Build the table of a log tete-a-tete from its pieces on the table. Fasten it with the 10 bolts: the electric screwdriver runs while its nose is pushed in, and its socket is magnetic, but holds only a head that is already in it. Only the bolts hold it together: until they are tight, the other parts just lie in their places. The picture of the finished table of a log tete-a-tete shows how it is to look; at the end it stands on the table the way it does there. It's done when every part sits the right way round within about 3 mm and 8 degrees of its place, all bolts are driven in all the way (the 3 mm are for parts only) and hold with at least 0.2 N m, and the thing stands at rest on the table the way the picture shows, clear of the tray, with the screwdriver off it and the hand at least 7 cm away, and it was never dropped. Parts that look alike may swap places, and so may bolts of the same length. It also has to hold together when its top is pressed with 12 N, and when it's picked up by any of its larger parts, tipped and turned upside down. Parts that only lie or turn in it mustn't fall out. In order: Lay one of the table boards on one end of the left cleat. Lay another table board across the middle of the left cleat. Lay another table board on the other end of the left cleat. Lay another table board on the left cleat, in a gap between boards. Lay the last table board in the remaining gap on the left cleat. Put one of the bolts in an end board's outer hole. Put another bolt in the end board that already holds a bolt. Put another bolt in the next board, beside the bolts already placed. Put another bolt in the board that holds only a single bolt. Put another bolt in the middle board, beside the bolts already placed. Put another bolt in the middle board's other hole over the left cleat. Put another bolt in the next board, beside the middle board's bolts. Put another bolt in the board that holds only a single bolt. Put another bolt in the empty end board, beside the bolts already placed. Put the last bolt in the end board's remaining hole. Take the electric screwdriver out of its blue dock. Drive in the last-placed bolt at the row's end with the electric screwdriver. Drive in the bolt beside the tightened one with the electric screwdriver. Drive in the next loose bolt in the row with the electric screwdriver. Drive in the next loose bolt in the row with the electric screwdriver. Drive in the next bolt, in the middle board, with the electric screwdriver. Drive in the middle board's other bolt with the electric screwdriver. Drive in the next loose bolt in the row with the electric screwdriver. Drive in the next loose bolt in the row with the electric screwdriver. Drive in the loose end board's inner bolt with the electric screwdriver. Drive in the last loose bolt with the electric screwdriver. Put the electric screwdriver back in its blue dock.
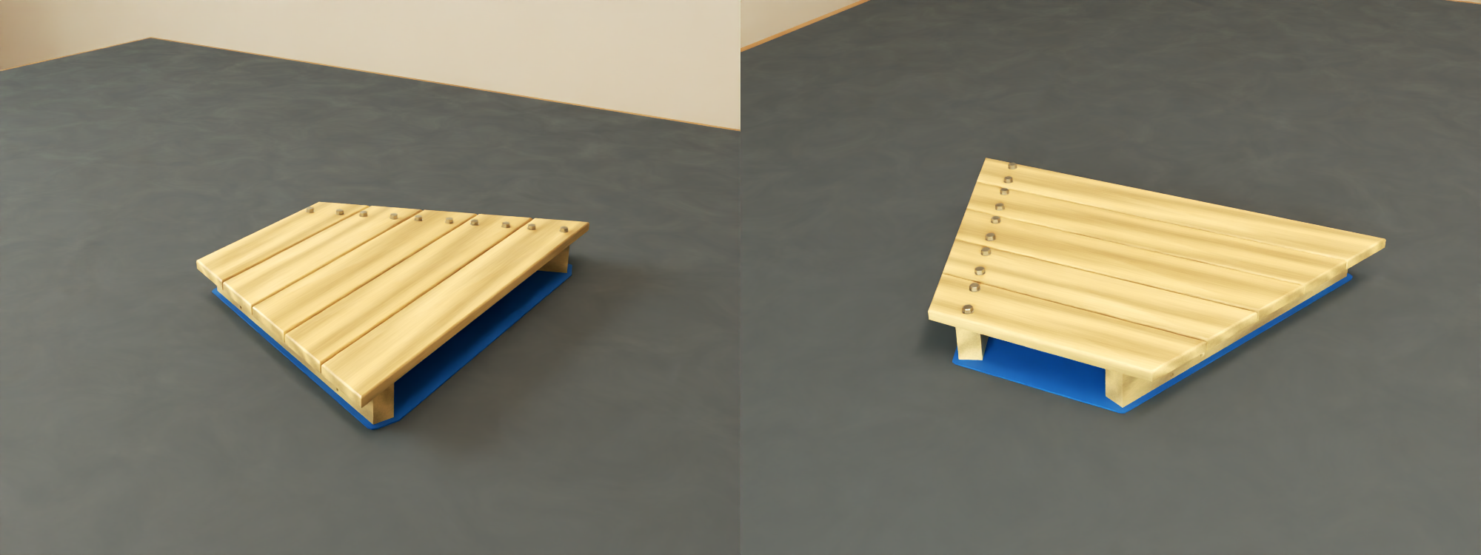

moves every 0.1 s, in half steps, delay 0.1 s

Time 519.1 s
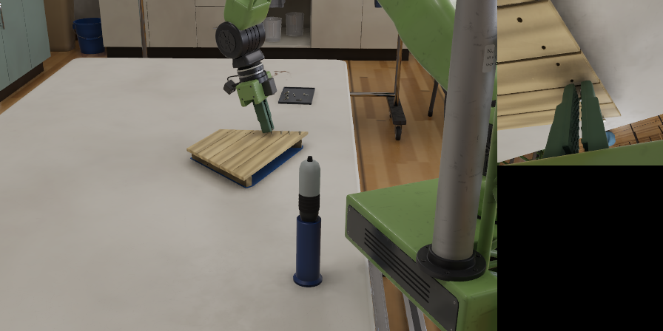C524 R508650640528595488538500592006e521487603

hold
hold
hold
hold
hold
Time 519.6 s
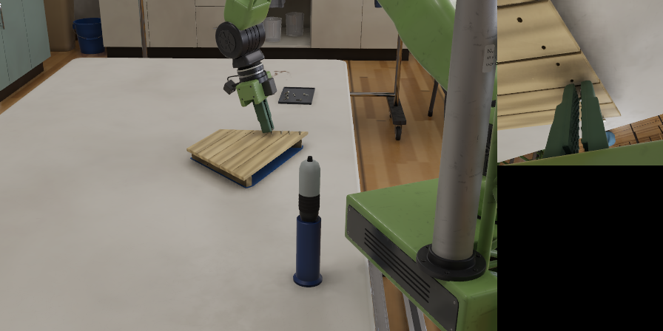C524 R508650640528595488538500592006e521487603

hold
hold
hold
hold
hold
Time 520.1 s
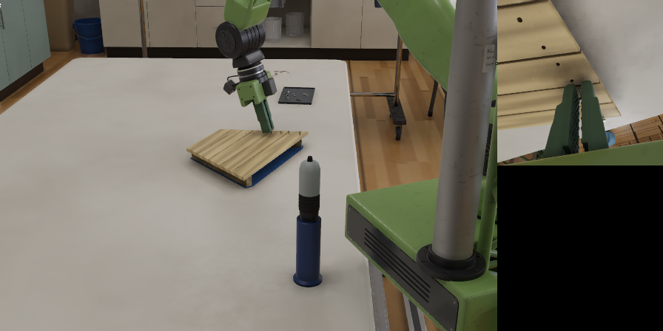C524 R508650640528595488538500592006e521487603

hold
hold
hold
hold
hold
hold
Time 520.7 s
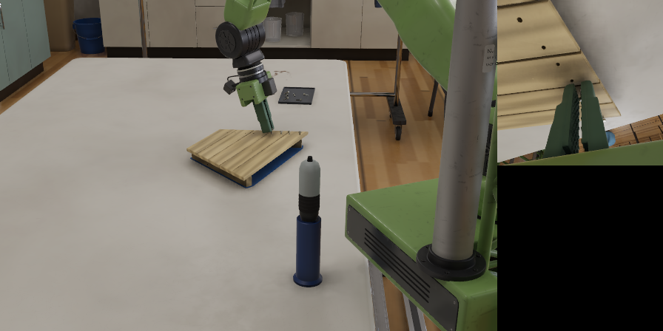C524 R508650640528595488538500592006e521487603

hold
hold
R500500500500500500515
R500500500500500500505
hold
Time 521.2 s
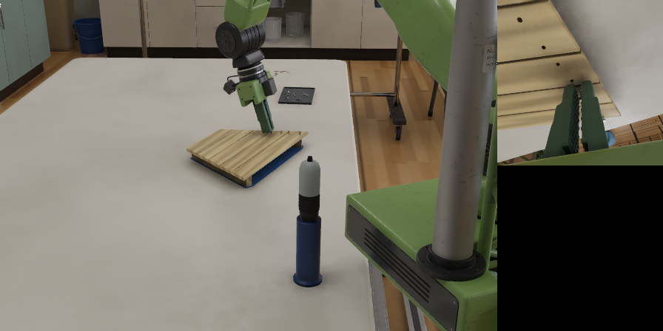C524 R508650640528595488538500592008e521487603

hold
hold
hold
R500496500
R500488500
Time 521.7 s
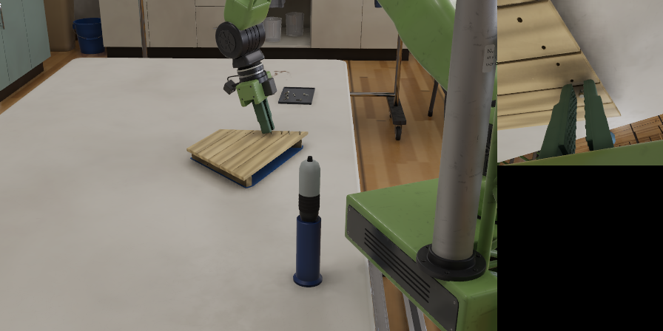C524 R508650640528595488538500592011e521487603

R501480508501500504500
R503472520503500508500
R507470537506500513500
R509474553510502521500
R514482569513502526500
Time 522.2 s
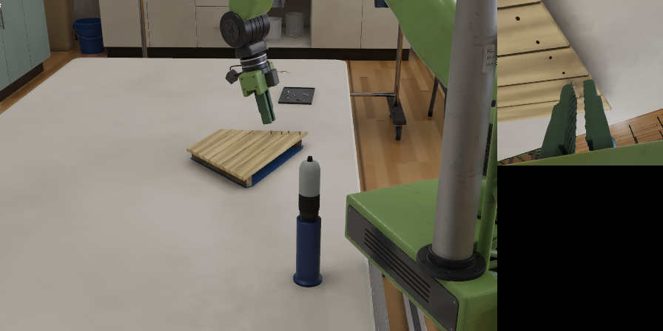C524 R508644645521597491539500592011e528482602

R515486574515502530500
R515490574515502530519
R515494573513502530500
R514496569513502528500
R513498565513502526500
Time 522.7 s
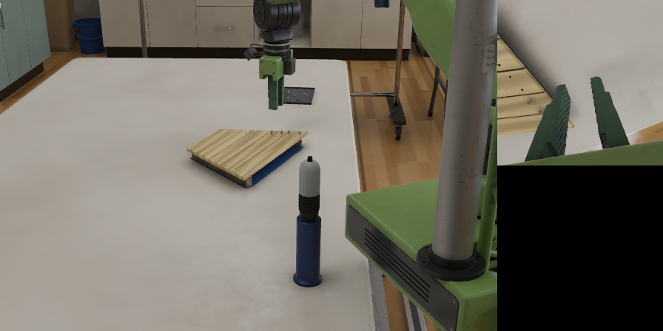C524 R512641664495600503540500591030e543480608

R510498557512502524500
R511500553510502521500
R511500549509502519500
R509498549509502519500
R511498549510502521500
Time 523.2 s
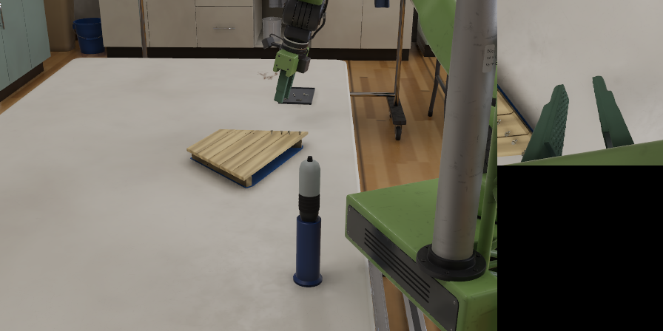C524 R515641679476596512542499591030e553482614

R513498549510502521500
R515502552512502520500
R514502556512502522500
R515504562513502526500
R514502569513502528500
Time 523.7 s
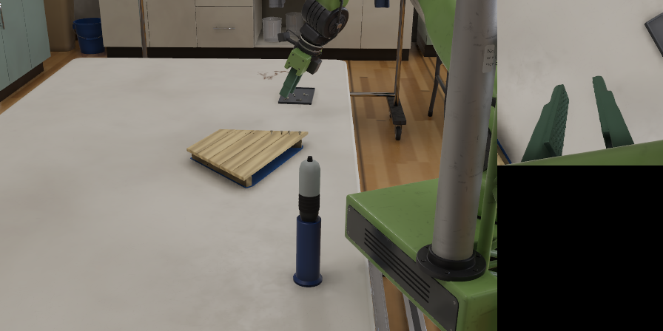C524 R518641691460589521544499590030e560486620

R515502574513502530500
R516506576515502530500
R518506576516502532500
R517506574516502532500
R519510574515502530500
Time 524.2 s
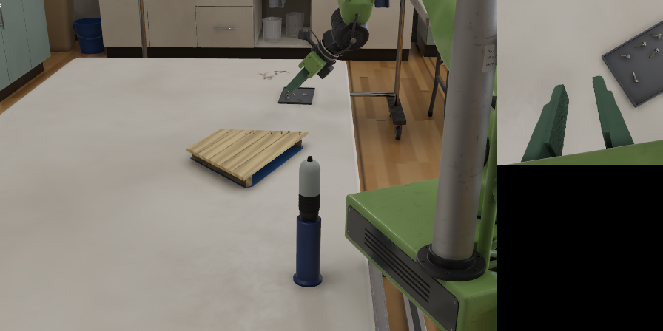C524 R522642710439573532546499589030e572497632

R516516568515502528500
R516526558513502526500
R511532541508502521500
R507534525504502513500
R502526510
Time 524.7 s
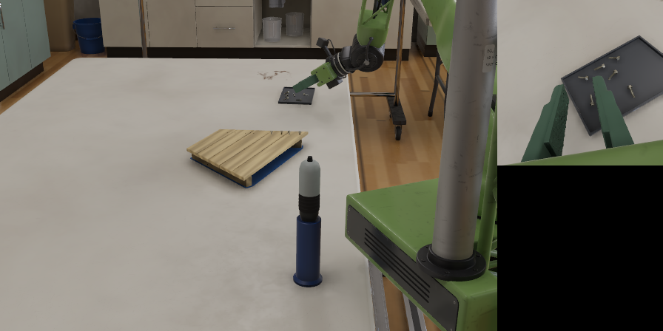C524 R527649727425552540548501588030e581517645

R498518502
hold
hold
hold
hold
hold
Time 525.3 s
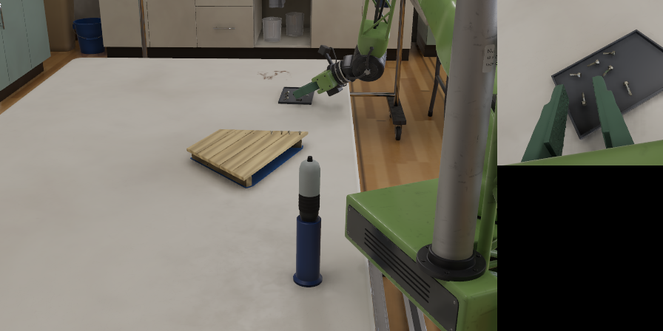C524 R527652728424551541548501588030e581519646

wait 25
R500500500500500500482
hold
hold
hold
hold
R500504500
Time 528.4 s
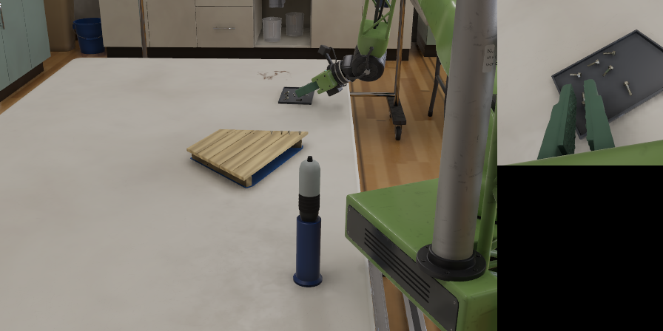C524 R527652728424551541548501588012e581519646

R500510500
R500514500
R500514500
R500512500
R500508500
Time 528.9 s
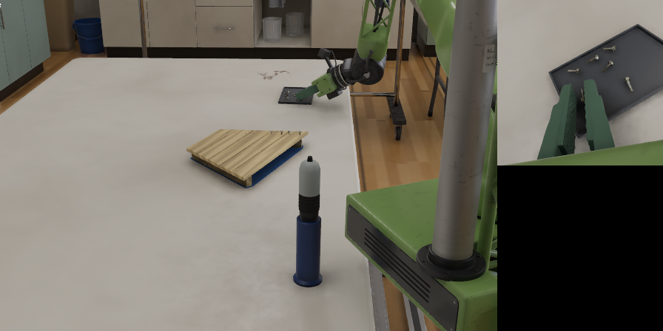C524 R527654728424551541548501588012e581521647

hold
R500500500500500500488
hold
hold
hold
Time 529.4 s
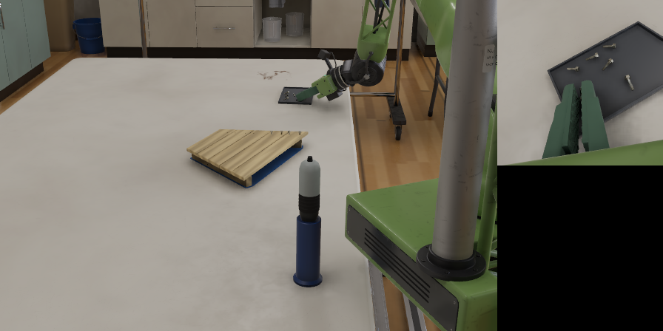C524 R527655728424551541548501588006e581521647

hold
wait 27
R500498500
R500492498
R497482492500500498500
R493472483499498492500
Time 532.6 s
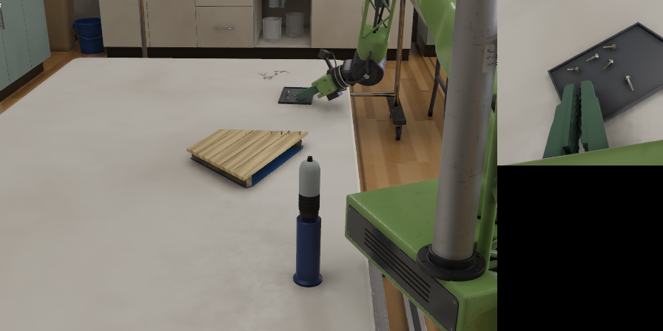C524 R527654727424551541548501588006e581519646

R489468470496496487500
R483466452494494479500
R481472440491494473500
R478478431491494471500
R479484429489492470500
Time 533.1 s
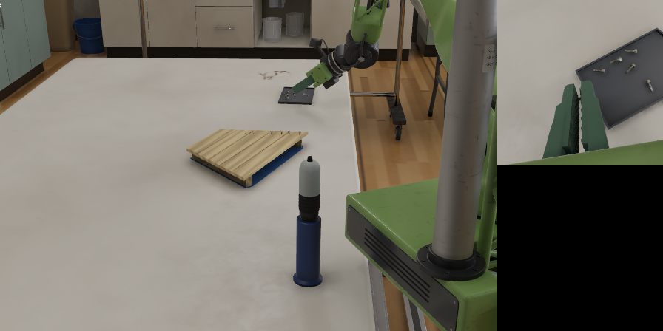C524 R524647718431563536545498589006e576507638

R479488427488492468500
R479490427488492468500
R477490425488492468500
R479490429490492469500
R480490434491494471500
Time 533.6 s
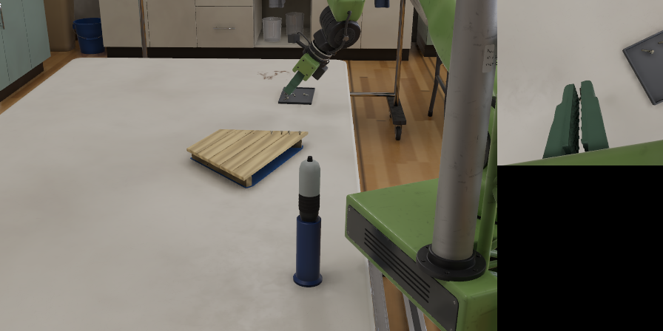C524 R517643697451584524537494593006e562489623

R484494442491494473500
R484496446492494475500
R487498448492494477500
R487496451492496479500
R488496453493496481500
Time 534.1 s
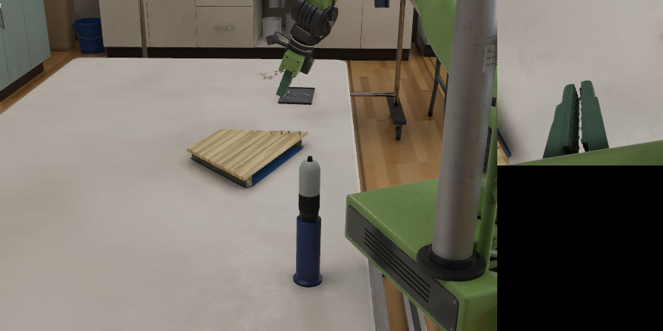C524 R513641682470594516530493595006e552482614

R488496453493494481500
R487500451492494479500
R485500450492496477500
R484500446492496477500
R485498440492494475500
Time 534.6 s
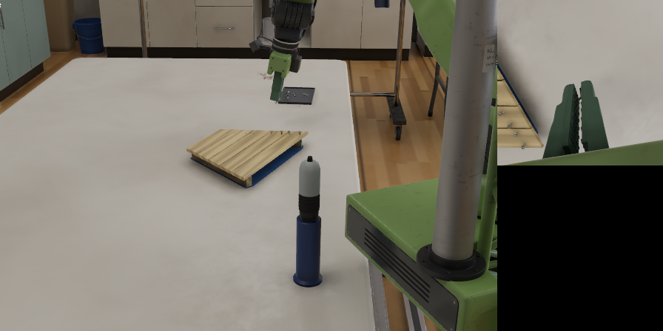C524 R510640670486599509526494597006e545480609

R486500433491492471500
R483500430490492469500
R483502428490494467500
R482504430490494467500
R480510434491492471500
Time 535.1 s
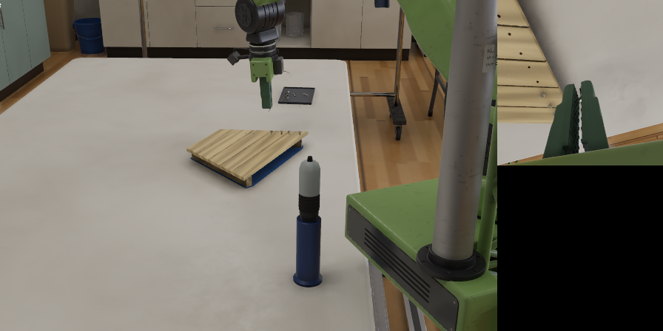C524 R506640653511599502518496598006e531479600

R486516446492494477500
R491518459493496481500
R496516476
R498512488497500494500
R501506496
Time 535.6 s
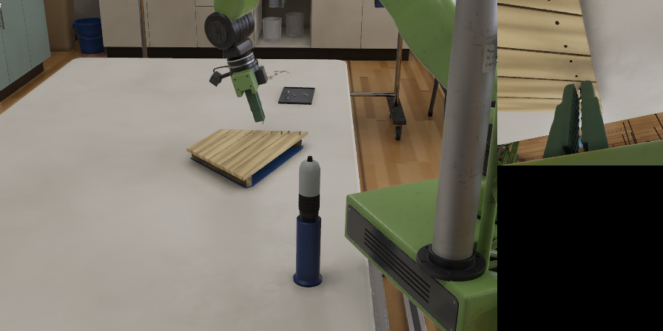C524 R503644641530595497513499599006e519483597

hold
hold
hold
hold
hold
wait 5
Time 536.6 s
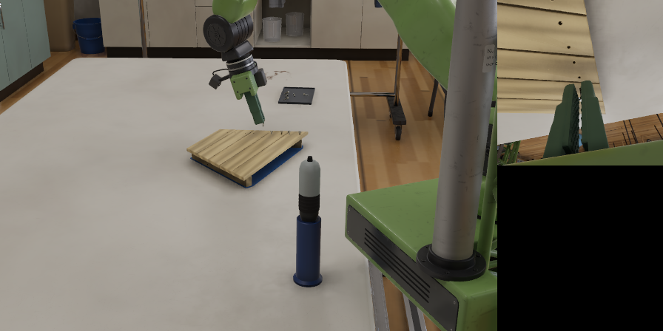C524 R503644640531595496514500599006e518484597

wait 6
R500504500
R500514498
R500522498
R498522498
R498514500
R498508500
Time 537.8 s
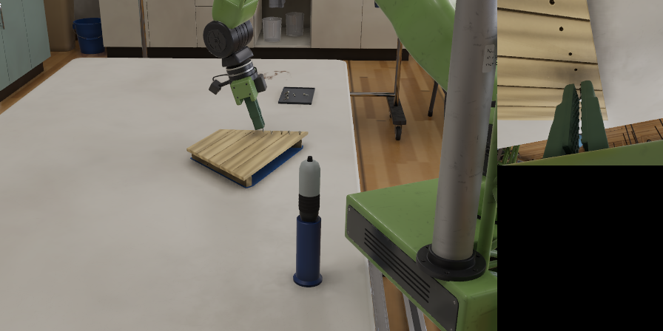C524 R502649640531595496514500599006e516487599

R500506500
hold
R502504500
hold
hold
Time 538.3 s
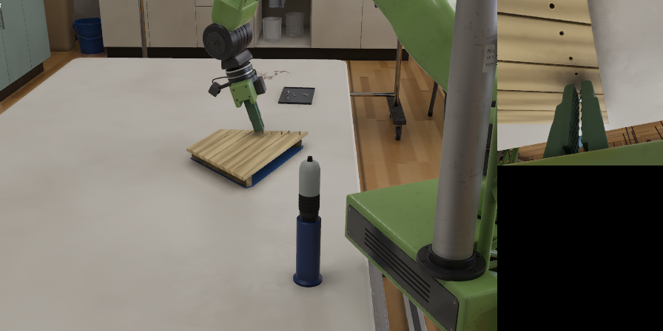C524 R502649640531595496514500599006e516487599

R504504501
R502504502
R500504502
hold
hold
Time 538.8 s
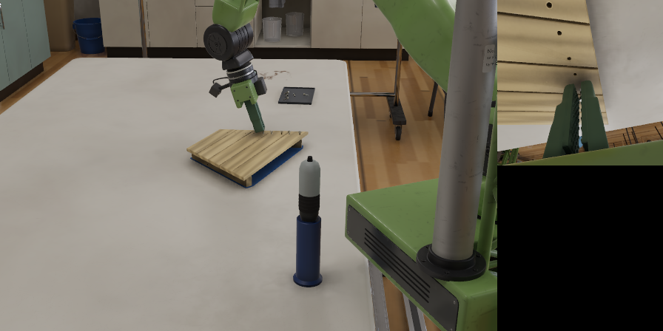C524 R503650640531595496514500599006e516487599

R500502500
hold
hold
hold
hold
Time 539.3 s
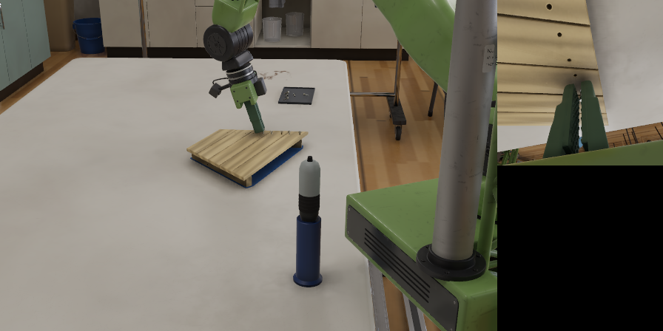C524 R503650640531595496514500599006e516488599

hold
hold
hold
hold
hold
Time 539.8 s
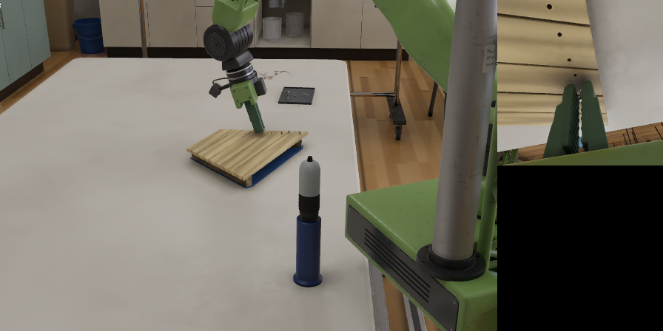C524 R503650640531595496514500599006e516488600

hold
hold
hold
hold
hold
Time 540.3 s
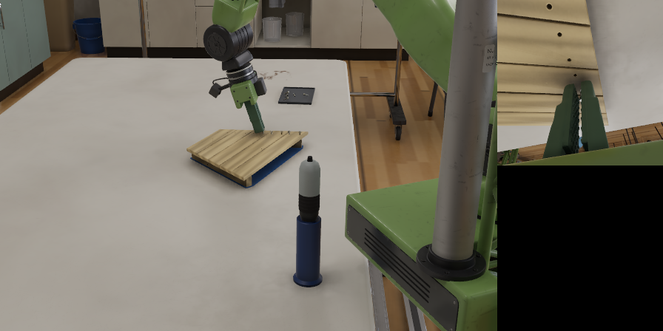C524 R503650640531595496514500599006e516488600

hold
hold
hold
hold
hold
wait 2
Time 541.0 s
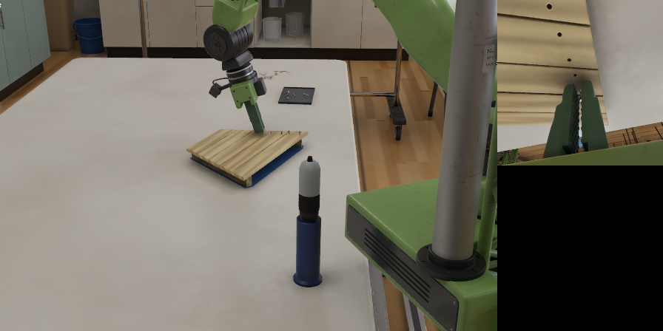C524 R503650640531595496514500599006e516488600

hold
hold
hold
hold
hold
hold
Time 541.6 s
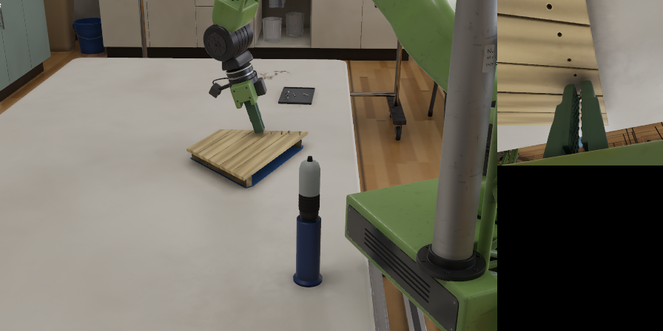C524 R503650640531595496514500599006e516488600

hold
hold
hold
R500500498500500500514
R500500498500500500505
R500500500
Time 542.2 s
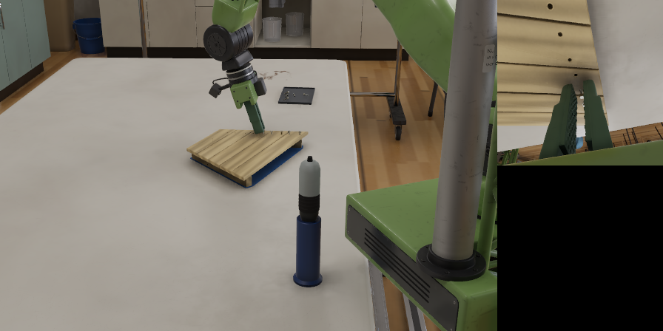C524 R502650640531595496514500599017e516488599

hold
R500498500
R500490500
R501482506500498502500
R504472522499496508500
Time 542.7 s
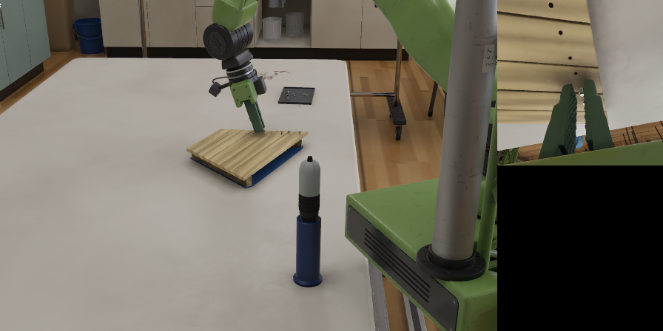C524 R502649640531595496513500599011e516487599

R507468537497494515500
R510472555494490521500
R510480569494488525500
R510486579493486528500
R510488579493486530519
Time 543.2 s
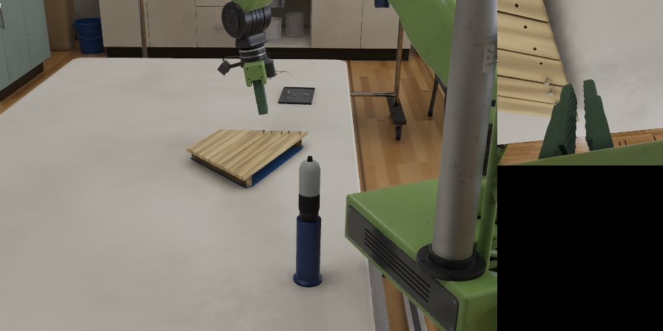C524 R505642653515599494505505600011e527483602

R508492578493486530500
R510492578493486532500
R510494581491486532500
R513496585491486532500
R513496585492486534500
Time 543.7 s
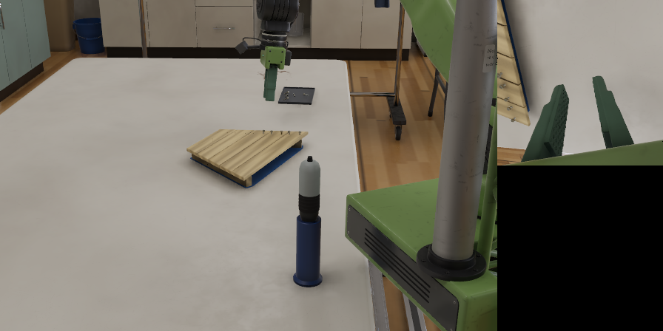C524 R507640675489598487489512599030e542487615

R513498585492484534500
R513498585494484534500
R513500583492484534500
R515502583492486536500
R515506587492486536500
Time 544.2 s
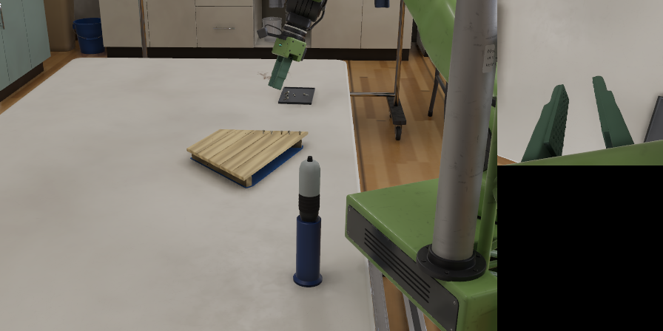C524 R511639697463590476471513595030e556501630

R513508587492484534500
R514510589492484534500
R513512587490486534500
R515512585492486534500
R514514577491486530500
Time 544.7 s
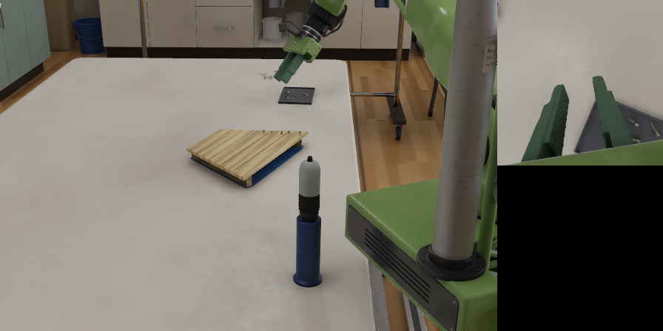C524 R515641723440570462453508588030e570535651

R515512571493488528500
R513516561492490526500
R513522552494492521500
R510528543495492519500
R504532532495494515500
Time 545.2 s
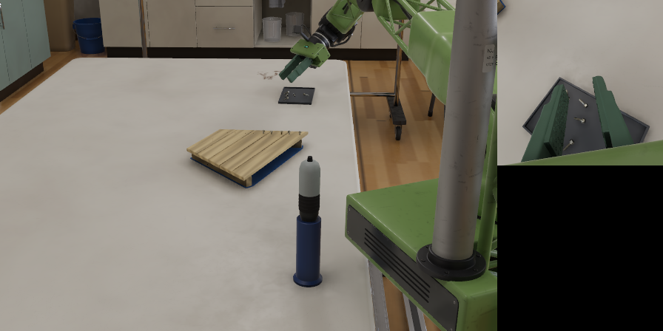C524 R519645738432556453444502583030e575564660

R502534520495496509500
R499530508
R498520500
hold
hold
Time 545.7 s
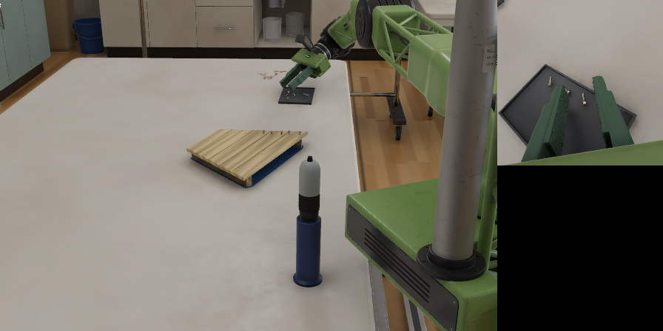C524 R519652742430551450442501581030e577587663

hold
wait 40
R500500500500500500481
hold
hold
hold
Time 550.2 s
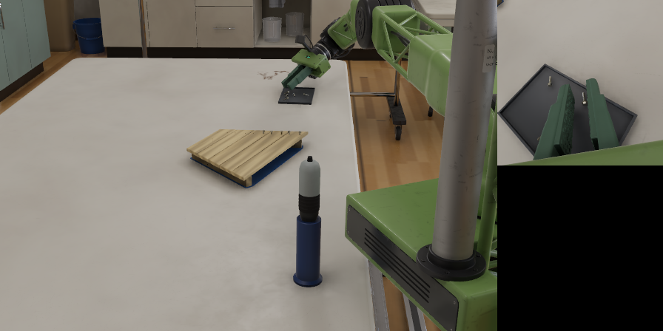C524 R519652742430551450442501581011e576586663

R500502500
R498508500
R498514500
R500514500
R502512500
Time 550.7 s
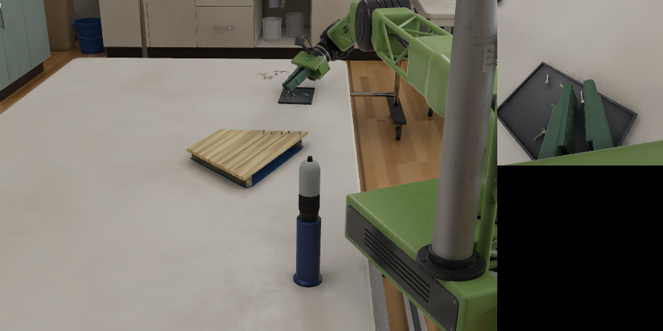C524 R519654742430551450442501581011e576588663

R500508500
R500506500
R500502500
R500500500500500500489
hold
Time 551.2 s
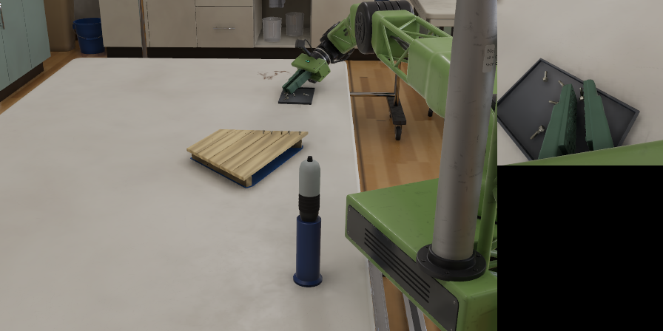C524 R519655742430551450442501581011e576590663

R500500500
hold
hold
hold
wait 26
R500496500
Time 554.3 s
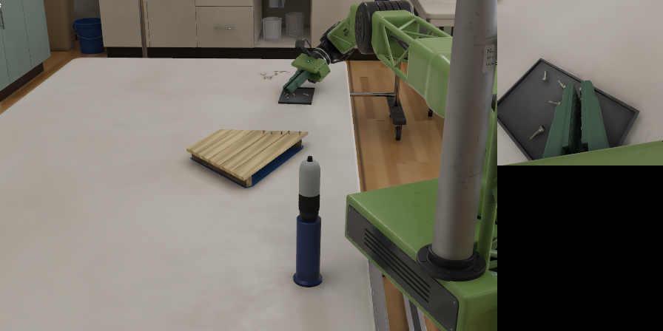C524 R519655742430551450442501581006e576590663

R500490500
R497482496502502500500
R496474487501502496500
R491468473505502491500
R489472463505504485500
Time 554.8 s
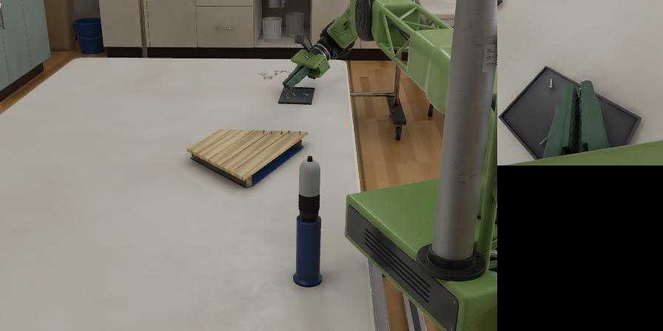C524 R518650739431553452443501582006e575575662

R488474453507506481500
R486478446508506478500
R485480438510506476500
R485484429511508472500
R484486424513508469500
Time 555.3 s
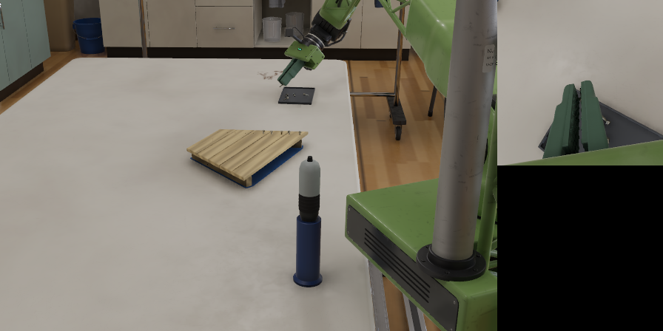C524 R514645724440569461450505586006e569539653

R483486418512508467500
R483488418512508467500
R481488418511508468500
R480488420511510468500
R480490420512510467500
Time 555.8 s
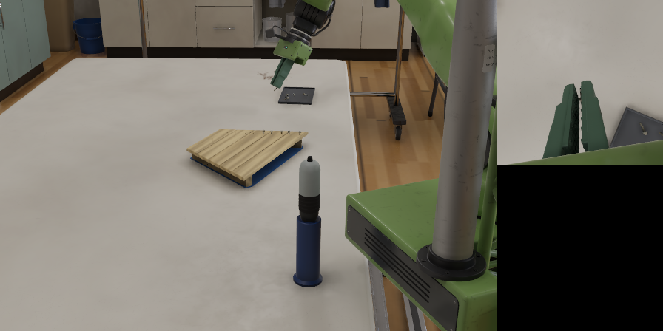C524 R510642704457586472458508590006e560514639

R481492418513510469500
R481494418511508470500
R483496416511508468500
R481496416512510467500
R483496418513510469500
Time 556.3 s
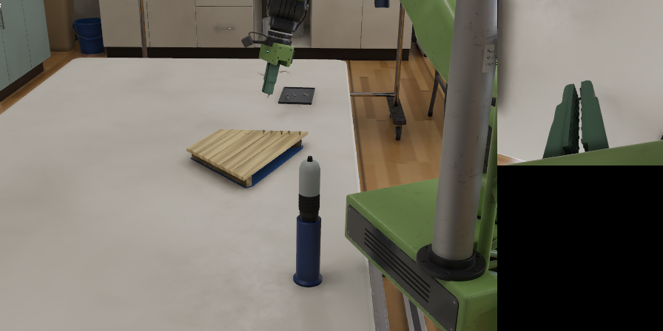C524 R505640682481597486469508595006e547494622

R484498420511510470500
R484498420511508470500
R482498422509508472500
R482500424509510472500
R483504426509510472500
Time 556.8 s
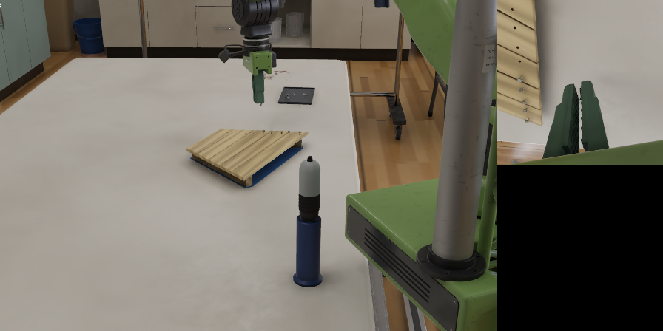C524 R501639660506600497479504598006e533483606

R483506426511508472500
R486512431510508474500
R488520443508506478500
R491520461505504485500
R496516476503504491500
